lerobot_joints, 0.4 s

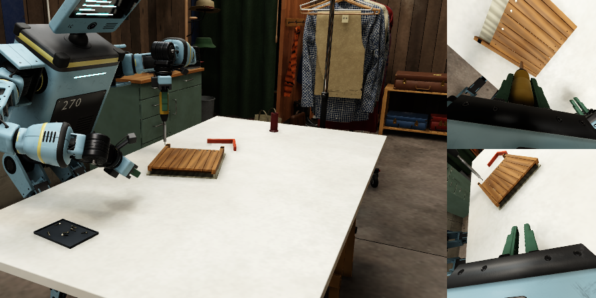R joints 87 56 -70 90 125 -62 123, 520 -207 850, -2 81 -59, 94 -17 -28, 13. L joints 125 32 -82 114 100 -98 -57, 429 104 1001, 0 -1 -100, 65 -76 1, 34. Torso joints 389. Base. Camera 1361 -1259 1328, -43 86 -29, 89 45 2
{"right_j1.pos": 86.6, "right_j2.pos": 55.7, "right_j3.pos": -70.0, "right_j4.pos": 89.5, "right_j5.pos": 125.2, "right_j6.pos": -61.9, "right_j7.pos": 123.0, "right_grip.pos": 12, "left_j1.pos": 124.9, "left_j2.pos": 32.0, "left_j3.pos": -81.9, "left_j4.pos": 113.8, "left_j5.pos": 100.2, "left_j6.pos": -97.9, "left_j7.pos": -56.7, "left_grip.pos": 31, "t1.pos": 389.4, "forward.pos": 0.0, "left.pos": 0.0, "turn_left.pos": 0.0}

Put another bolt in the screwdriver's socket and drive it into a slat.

{"right_j1.pos": 94.7, "right_j2.pos": 59.5, "right_j3.pos": -75.9, "right_j4.pos": 85.2, "right_j5.pos": 112.0, "right_j6.pos": -71.2, "right_j7.pos": 139.5, "right_grip.pos": 12, "left_j1.pos": 121.7, "left_j2.pos": 47.6, "left_j3.pos": -80.7, "left_j4.pos": 127.3, "left_j5.pos": 99.7, "left_j6.pos": -97.8, "left_j7.pos": -59.1, "left_grip.pos": 22, "t1.pos": 392.9, "forward.pos": 0.0, "left.pos": -0.2, "turn_left.pos": 0.0}
